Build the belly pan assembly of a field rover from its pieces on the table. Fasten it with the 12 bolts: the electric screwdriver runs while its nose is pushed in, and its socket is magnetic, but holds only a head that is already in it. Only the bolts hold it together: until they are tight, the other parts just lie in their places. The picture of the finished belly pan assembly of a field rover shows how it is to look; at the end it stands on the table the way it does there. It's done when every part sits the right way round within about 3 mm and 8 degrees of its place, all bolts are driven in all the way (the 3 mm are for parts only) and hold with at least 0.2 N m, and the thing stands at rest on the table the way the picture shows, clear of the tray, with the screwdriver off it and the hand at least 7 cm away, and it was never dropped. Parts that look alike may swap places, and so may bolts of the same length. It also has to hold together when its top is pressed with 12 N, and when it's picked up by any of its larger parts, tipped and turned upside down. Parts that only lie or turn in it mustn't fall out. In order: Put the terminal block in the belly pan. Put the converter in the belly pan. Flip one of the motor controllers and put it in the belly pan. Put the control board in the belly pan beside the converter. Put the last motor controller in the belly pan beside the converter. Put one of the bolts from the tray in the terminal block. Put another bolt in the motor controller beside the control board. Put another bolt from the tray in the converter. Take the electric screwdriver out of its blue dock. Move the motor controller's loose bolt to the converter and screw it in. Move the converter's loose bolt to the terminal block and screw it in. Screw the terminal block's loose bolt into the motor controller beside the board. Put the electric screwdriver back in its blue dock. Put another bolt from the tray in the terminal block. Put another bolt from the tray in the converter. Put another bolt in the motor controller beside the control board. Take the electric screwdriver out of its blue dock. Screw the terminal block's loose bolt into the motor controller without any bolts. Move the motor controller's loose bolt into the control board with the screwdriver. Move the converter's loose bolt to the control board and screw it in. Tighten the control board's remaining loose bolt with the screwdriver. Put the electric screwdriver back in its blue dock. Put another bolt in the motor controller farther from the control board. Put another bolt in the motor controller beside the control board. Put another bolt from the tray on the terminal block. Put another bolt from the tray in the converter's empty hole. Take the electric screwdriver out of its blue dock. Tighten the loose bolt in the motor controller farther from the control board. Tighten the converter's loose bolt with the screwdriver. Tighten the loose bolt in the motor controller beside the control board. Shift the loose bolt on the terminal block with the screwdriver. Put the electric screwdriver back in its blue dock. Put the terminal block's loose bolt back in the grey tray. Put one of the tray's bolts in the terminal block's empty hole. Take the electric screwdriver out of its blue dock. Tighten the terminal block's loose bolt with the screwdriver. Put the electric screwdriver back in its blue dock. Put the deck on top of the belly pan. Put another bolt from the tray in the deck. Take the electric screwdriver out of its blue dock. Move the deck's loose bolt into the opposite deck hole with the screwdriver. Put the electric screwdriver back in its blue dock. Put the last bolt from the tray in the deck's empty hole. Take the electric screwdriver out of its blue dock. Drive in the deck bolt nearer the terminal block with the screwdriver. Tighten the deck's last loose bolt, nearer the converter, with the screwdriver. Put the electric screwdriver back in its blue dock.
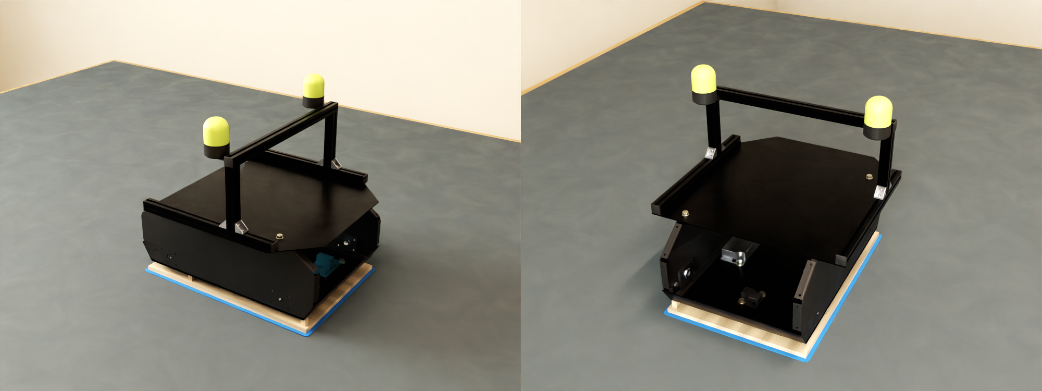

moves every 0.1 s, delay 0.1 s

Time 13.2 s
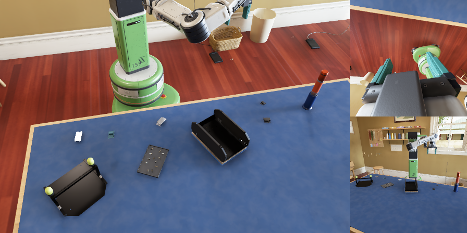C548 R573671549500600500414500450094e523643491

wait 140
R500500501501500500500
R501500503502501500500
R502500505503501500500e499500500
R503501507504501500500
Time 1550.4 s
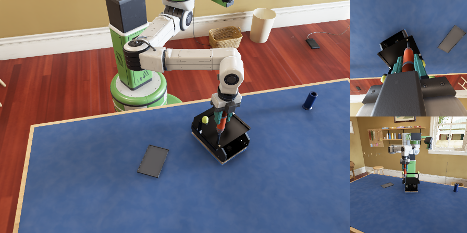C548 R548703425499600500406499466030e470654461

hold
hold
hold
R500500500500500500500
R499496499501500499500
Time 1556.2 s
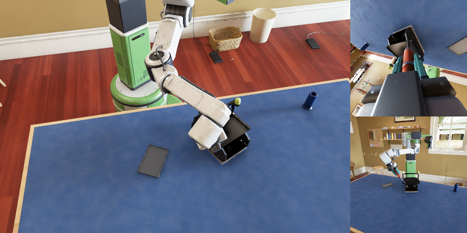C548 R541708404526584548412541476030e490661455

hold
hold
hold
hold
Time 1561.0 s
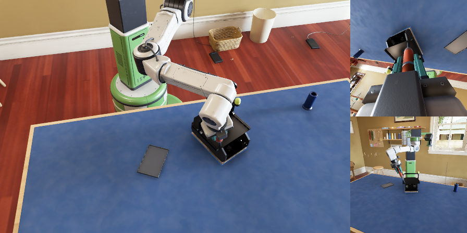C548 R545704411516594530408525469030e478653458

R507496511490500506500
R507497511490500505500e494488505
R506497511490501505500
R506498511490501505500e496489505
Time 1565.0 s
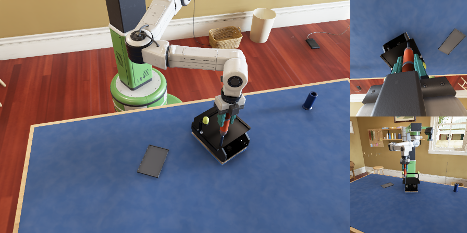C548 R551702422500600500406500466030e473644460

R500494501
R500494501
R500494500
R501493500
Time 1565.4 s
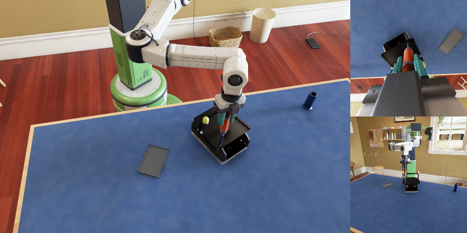C548 R551700422500600500406500466030e473643460

R501491499
R502490498
R501492497
R501495498
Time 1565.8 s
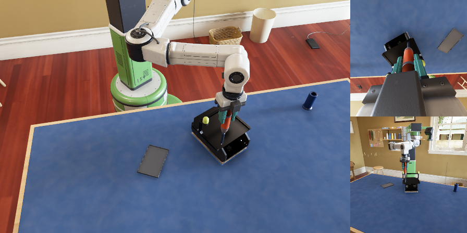C548 R551696421500600501406500466030e474641459

R500497499
hold
hold
hold
hold
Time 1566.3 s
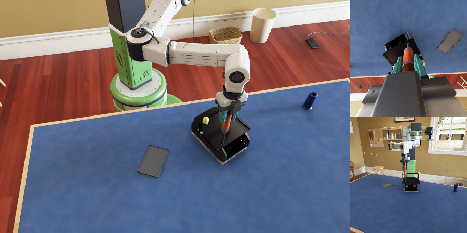C548 R551696421500600500406500466030e474641459

hold
hold
hold
hold
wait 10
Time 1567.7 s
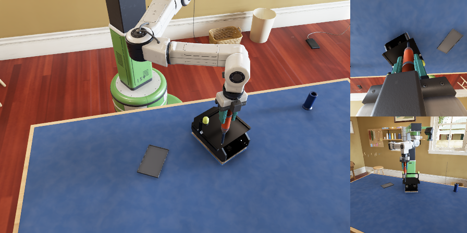C548 R551696421500600500406500466030e474641459

hold
hold
hold
hold
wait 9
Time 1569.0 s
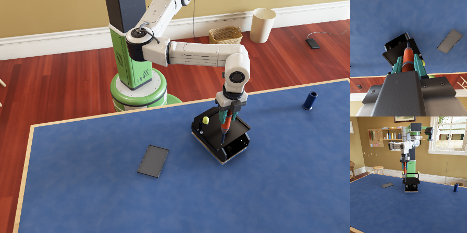C548 R551696421500600500406500466030e474641459

hold
hold
hold
hold
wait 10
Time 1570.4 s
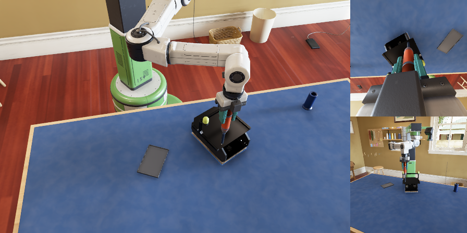C548 R551696421500600500406500466030e474641459

hold
hold
hold
hold
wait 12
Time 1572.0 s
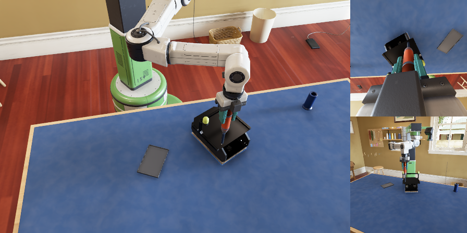C548 R551696421500600500406500466030e474641459

hold
hold
hold
hold
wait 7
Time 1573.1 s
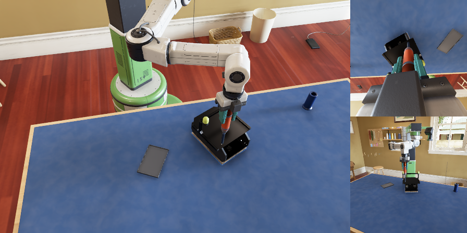C548 R551696421500600500406500466030e474641459

hold
hold
hold
hold
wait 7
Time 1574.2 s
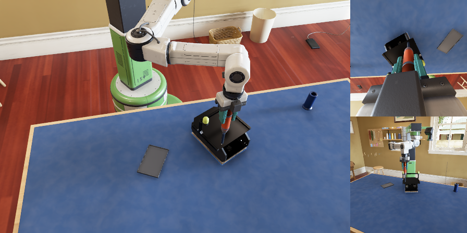C548 R551696421500600500406500466030e474641459

hold
hold
hold
hold
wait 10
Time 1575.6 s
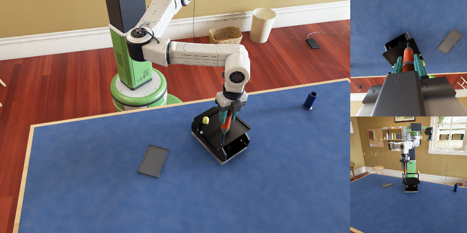C548 R551696421500600500406500466030e474641459

hold
hold
hold
hold
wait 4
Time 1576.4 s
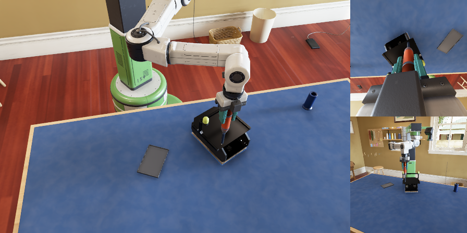C548 R551696421500600500406500466030e474641459

R499499501
R498501503
R497502504
hold
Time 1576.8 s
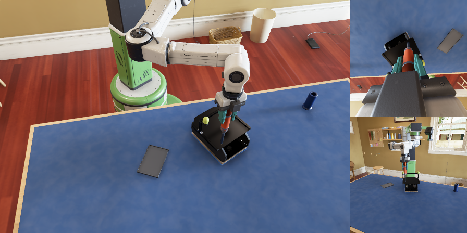C548 R551697422500600500406500466030e473641459

hold
hold
hold
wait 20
R498500503
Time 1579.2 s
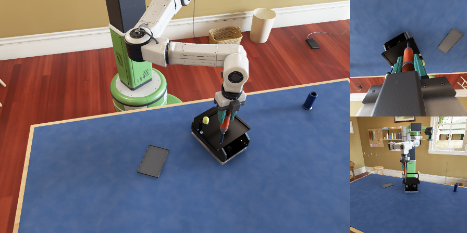C548 R550697422500600500406500466030e473641460

R494502509500500501500
R493504511
R496505506
R500505502
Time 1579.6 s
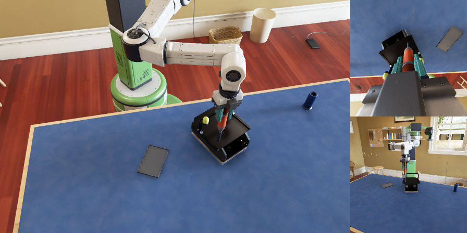C548 R548699425499600500406499466030e471643461

R500504500
R500502500
R500501500
R500500500
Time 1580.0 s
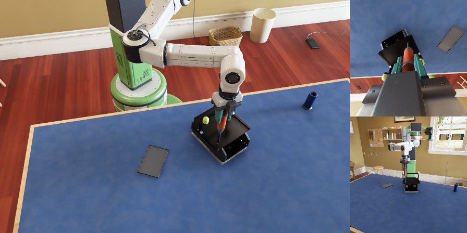C548 R548701425499600501406499466030e471644461

hold
hold
hold
hold
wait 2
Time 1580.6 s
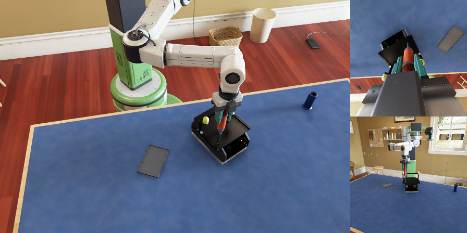C548 R549701425499600501406499466030e471644461

hold
hold
hold
hold
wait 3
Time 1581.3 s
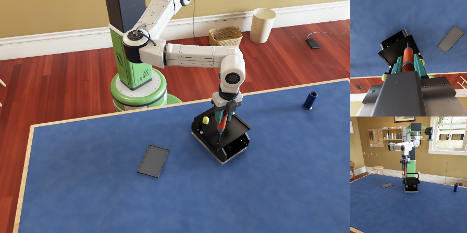C548 R549701425499600501406499466030e471644461

hold
hold
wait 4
R500497500
R500494500e499494500
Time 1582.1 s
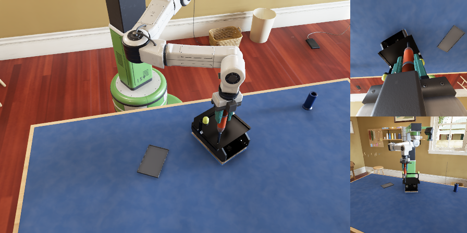C548 R548700425499600501406499466030e471644461

R501492499
R503493496
R505497493
R507500492
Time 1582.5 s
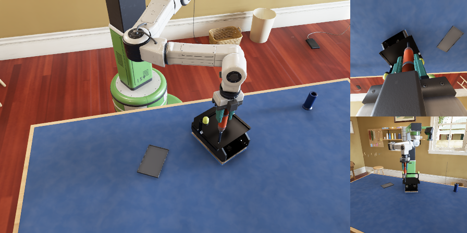C548 R550698423499600501406499466030e472642460

R506503494
R503503497
R500502499
R500502500
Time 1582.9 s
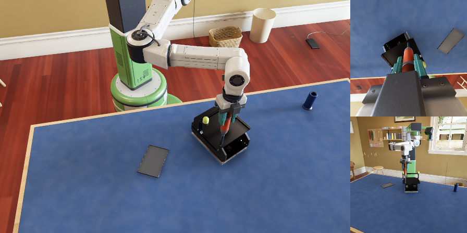C548 R551700422499600501406499466030e475643459

hold
R500500500
hold
hold
hold
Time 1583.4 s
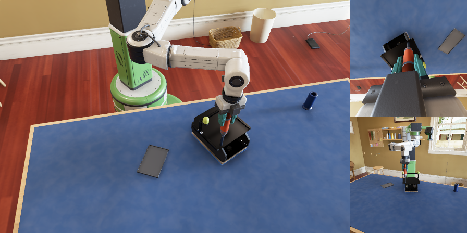C548 R551701421499600501406499466030e475643459

hold
hold
hold
hold
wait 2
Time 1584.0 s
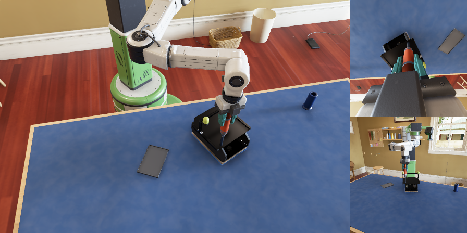C548 R551701421499600501406499466030e475643459

R499499501
R499500501
R499500501
R499499501
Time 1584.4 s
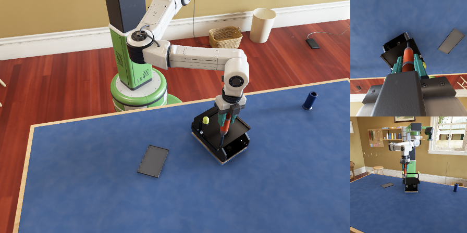C548 R551701422499600500406499466030e474644459

hold
R498499501
R498499501
hold
